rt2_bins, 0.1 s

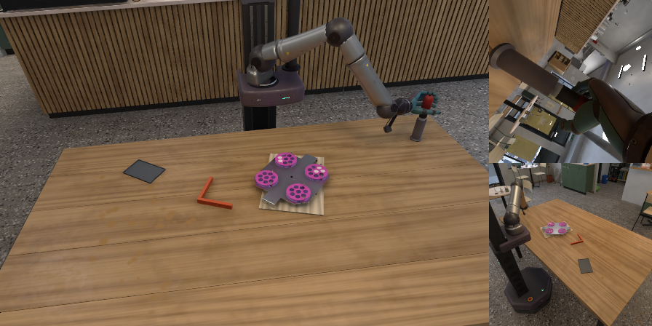R 318 673 154, 33 94 -12, -95 32 -4, 54, tips 16 16 125, 21 83 126, 4 86 125, -12 86 122, -28 87 110. Base. Camera 1455 -187 877, -78 5 -62, 10 99 -4

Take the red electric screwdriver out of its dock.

0 129 131 129 128 128 128 205 129 138 125 128 120 127 128 121 128 128 124 128 128 123 128 128 128 128
